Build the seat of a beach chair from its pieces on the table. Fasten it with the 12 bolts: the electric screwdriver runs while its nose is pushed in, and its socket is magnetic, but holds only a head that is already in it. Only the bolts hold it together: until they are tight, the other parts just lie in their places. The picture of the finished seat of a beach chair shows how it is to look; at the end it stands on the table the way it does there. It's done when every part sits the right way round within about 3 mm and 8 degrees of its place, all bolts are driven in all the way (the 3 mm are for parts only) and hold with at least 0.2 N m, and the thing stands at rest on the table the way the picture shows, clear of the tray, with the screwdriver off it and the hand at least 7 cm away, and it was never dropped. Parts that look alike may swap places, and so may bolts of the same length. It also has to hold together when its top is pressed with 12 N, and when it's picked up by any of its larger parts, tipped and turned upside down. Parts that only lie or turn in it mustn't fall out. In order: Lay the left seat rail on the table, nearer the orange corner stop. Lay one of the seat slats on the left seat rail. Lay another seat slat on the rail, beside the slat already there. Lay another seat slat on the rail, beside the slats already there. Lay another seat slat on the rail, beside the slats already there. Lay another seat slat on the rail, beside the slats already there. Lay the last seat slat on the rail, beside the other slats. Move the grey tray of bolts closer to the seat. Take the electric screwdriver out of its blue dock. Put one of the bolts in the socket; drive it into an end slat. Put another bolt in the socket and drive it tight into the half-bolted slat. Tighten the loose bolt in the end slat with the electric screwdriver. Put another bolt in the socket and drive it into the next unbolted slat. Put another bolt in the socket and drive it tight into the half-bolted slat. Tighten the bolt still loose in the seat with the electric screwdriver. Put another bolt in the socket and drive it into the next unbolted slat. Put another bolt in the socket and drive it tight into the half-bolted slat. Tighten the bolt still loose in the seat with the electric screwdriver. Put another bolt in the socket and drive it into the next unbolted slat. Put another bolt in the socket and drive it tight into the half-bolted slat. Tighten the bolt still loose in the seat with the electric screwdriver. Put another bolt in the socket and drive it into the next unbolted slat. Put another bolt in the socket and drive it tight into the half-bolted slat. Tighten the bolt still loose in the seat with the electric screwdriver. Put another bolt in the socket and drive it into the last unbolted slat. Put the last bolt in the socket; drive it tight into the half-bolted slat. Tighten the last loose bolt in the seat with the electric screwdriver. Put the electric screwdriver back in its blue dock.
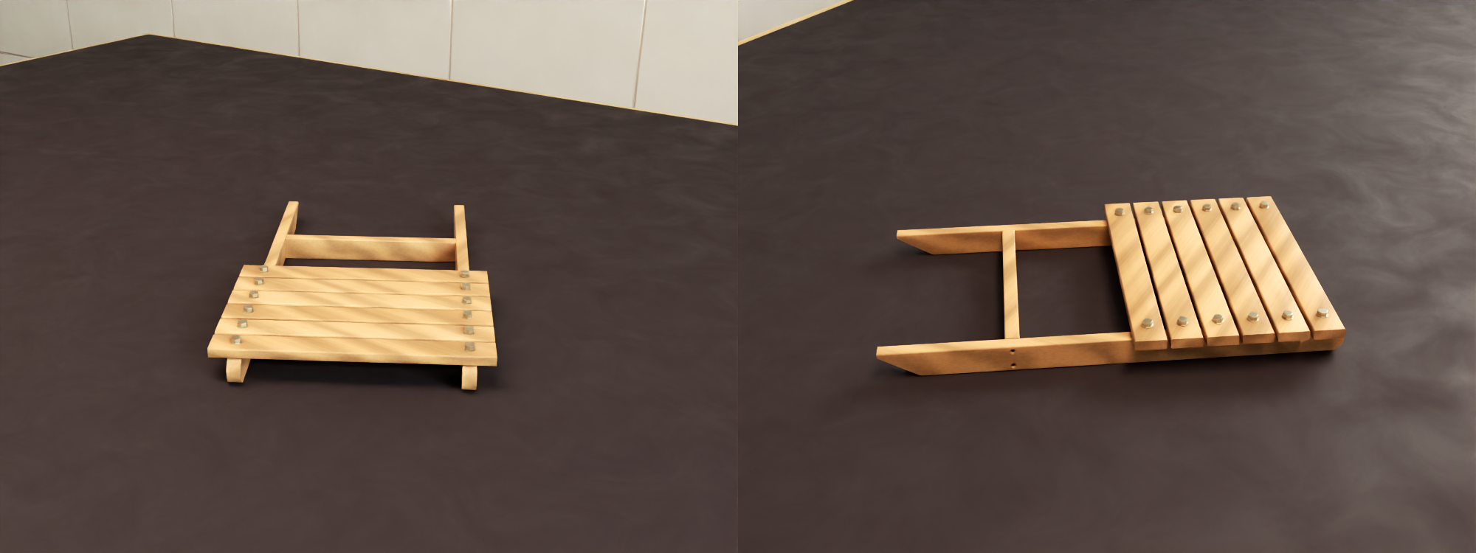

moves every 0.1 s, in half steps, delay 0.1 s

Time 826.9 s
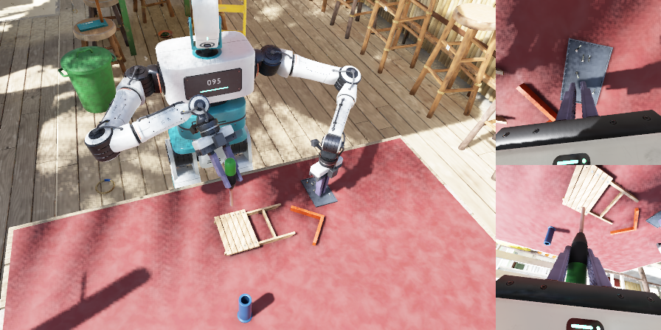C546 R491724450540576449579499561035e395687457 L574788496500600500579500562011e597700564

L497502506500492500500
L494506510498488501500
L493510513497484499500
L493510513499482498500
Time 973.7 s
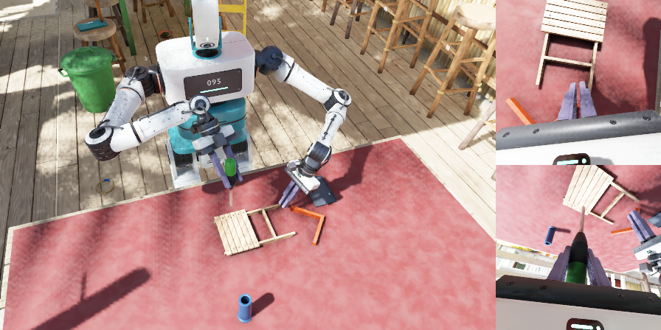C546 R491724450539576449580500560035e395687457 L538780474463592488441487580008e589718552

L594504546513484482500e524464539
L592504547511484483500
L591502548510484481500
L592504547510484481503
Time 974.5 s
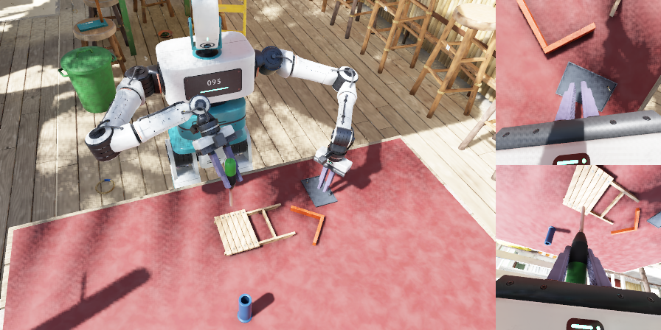C546 R491724450539576449580500561035e395687457 L579781495492600497421495561013e596705570

L558518530505490488500
L537528518502492492500
L518528508
L504522503
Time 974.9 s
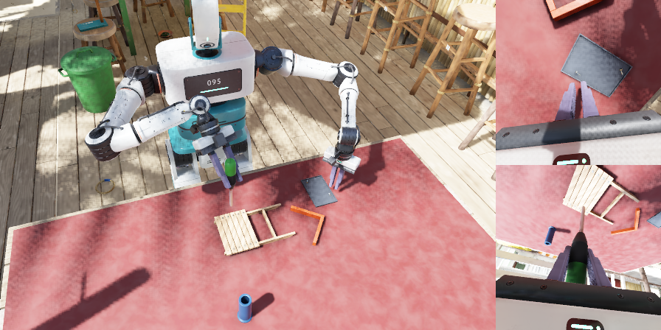C546 R491724450539576449580500561035e395687457 L590785501500600500416500555013e597702575

L498514501
hold
hold
hold
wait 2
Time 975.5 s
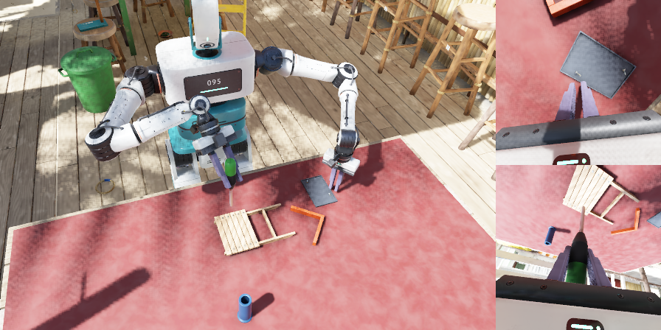C546 R491724450539576449580500561035e395687457 L590788501500600500416500555013e597703575

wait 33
L496502493
L490502485
L483504477
L479508470
L482510471
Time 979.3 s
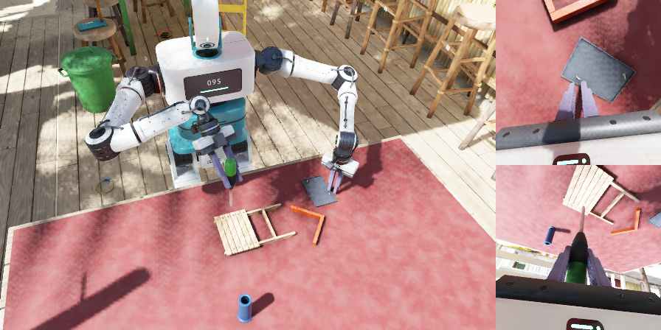C546 R491724450539576449580500561035e395687457 L588788498500600500416500555013e596705572

L486512478e494510473
L491512489
L497512495500500500500
L500512500
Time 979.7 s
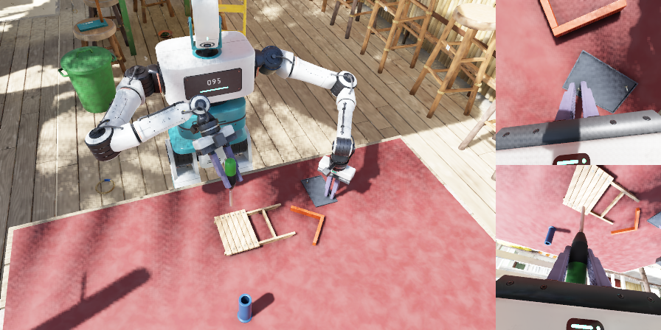C546 R491724450539576449580500561035e395687457 L585791493500600500416500555013e595708567

L500508500
L500504500
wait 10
L500504500500500500493
hold
hold
hold
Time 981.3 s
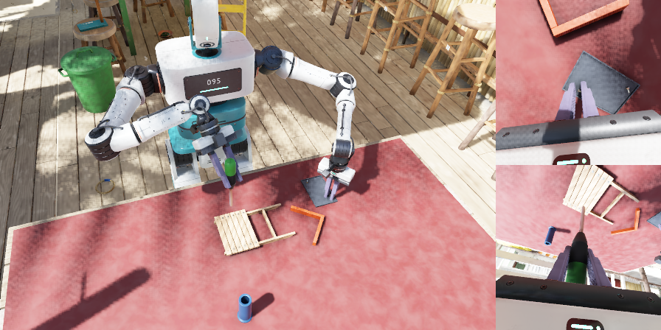C546 R491724450539576449580500561035e395687457 L585792493500600500416500555013e595709566

hold
hold
hold
L498500501
L498496501500502500500
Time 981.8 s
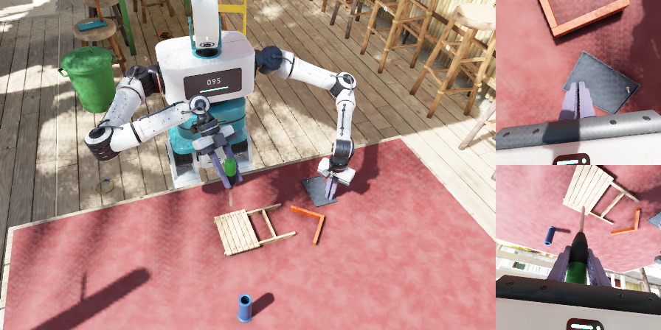C546 R491724450539576449580500561035e395687457 L585792493500600500416500555006e595709566

L497490499500510500500
L495486498500520500500
L490488499500534500500
L487494498500550500500
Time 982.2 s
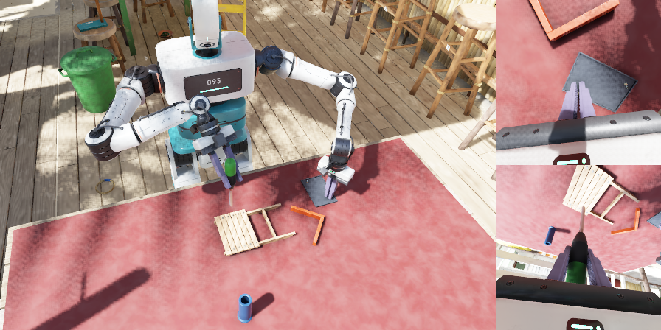C546 R491724450539576449580500561035e395687457 L584790493501600500423500564006e595709566

L487498498500560500500
L485500497501564502500
L485500497501564502500
L485502497500558500500
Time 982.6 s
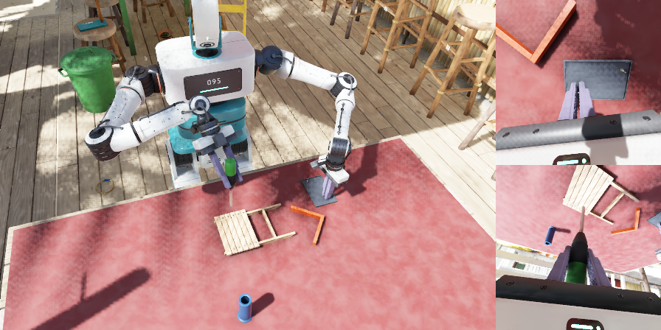C546 R491724450539576449580500561035e395687457 L581790492500600500459500591006e595709565

L488506500500544500500
L493510499500528500500
L497510499500514500500
L500510500
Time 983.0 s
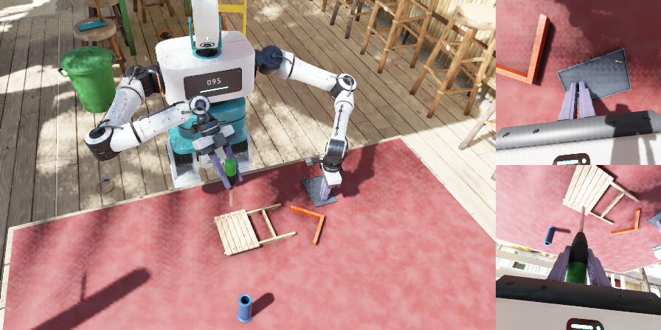C546 R491724450539576449580500561035e395687457 L578791492500600500488500599006e595709564

hold
L500502500500500500514
L500500500500500500505
hold
hold
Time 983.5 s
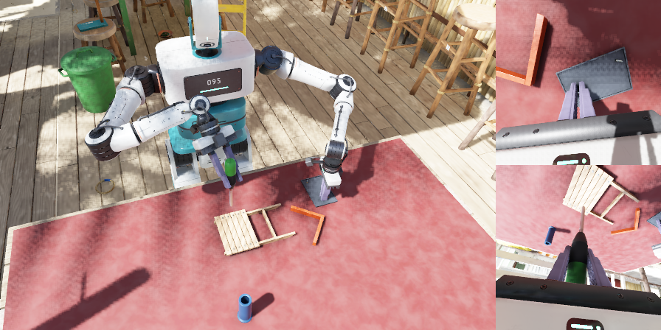C546 R491724450539576449580500561035e395687457 L578792492500600500489500599006e595710564

hold
hold
hold
L501496502500496500500
L504490503500492500500
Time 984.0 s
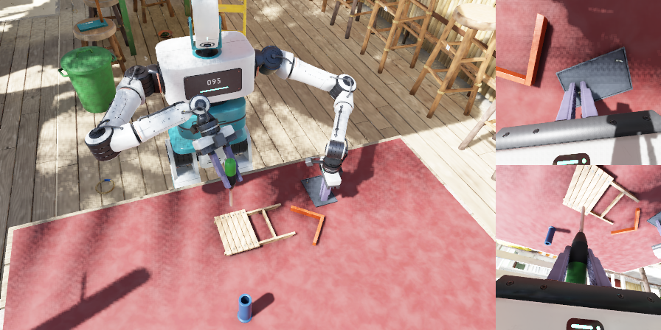C546 R491724450539576449580500561035e395687457 L578792492500600500488500599011e595710564

L513486507500478500500
L520484512500460500500
L528486517500446500500
L530490518500442500500e507480521
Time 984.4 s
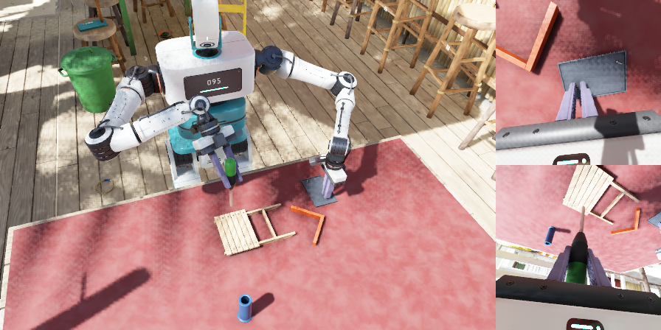C546 R491724450539576449580500561035e395687457 L582789494500600500466500594011e595708566

L526492513500452500500
L516494509500468500500
L507498505500484500500
hold
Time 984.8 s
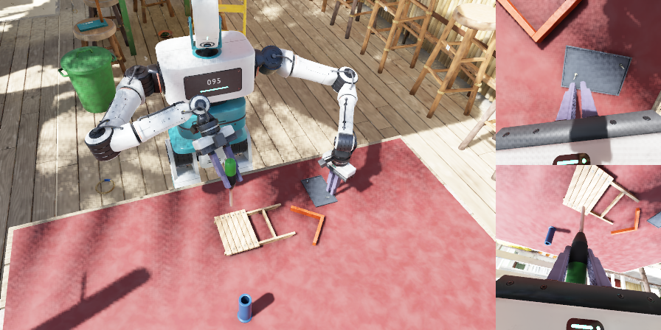C546 R491724450539576449580500561035e395687457 L587788497500600501438500579011e596705570

hold
hold
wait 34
L500500500500502500500
L499502498500510500500
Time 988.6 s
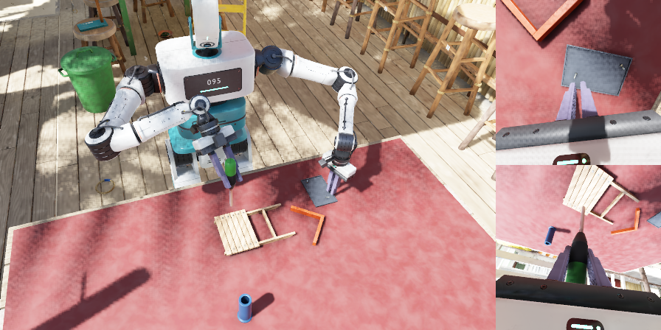C546 R491724450539576449580500561035e395687457 L587788497500600500438500579011e596705570

L500502496500520500500
L497504490500534500500
L495506487500544500500
L495506487500548500500
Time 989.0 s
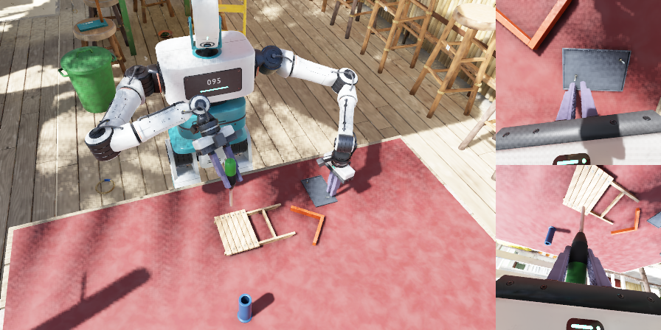C546 R491724450539576449580500561035e395687457 L586788495500600500455500589011e596706569

L496504489498546501500
L496506493498534501500
L498508496500520500500
L499510498
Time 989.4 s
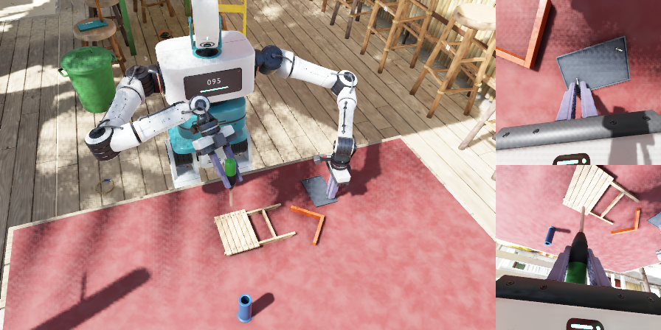C546 R491724450539576449580500561035e395687457 L585790493500600500483500599011e596707567

L500512500
L500510500
L502508499
hold
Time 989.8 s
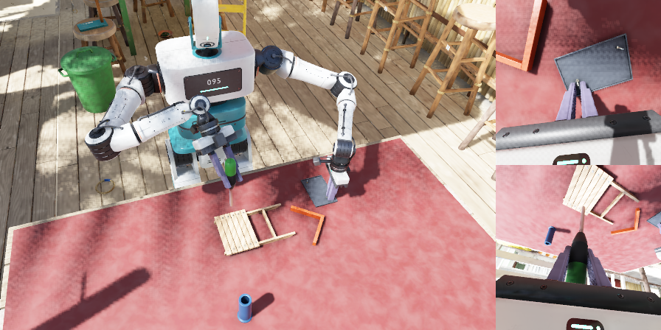C546 R491724450539576449580500561035e395687457 L585792493500600500485500599011e595708566

L500502500500500500489
hold
hold
hold
hold
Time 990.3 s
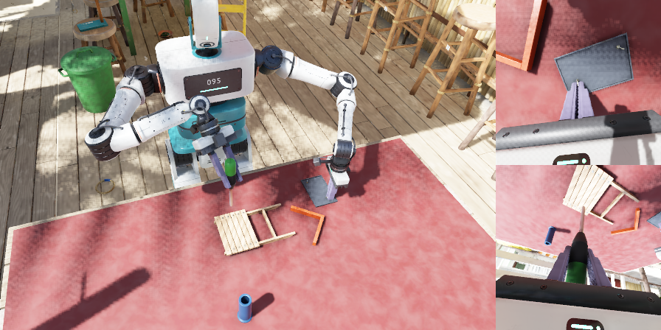C546 R491724450539576449580500561035e395687457 L585792493500600500485500599002e595708566

L500492500
L498480501
L486468496496498505500
L471462489492496514500
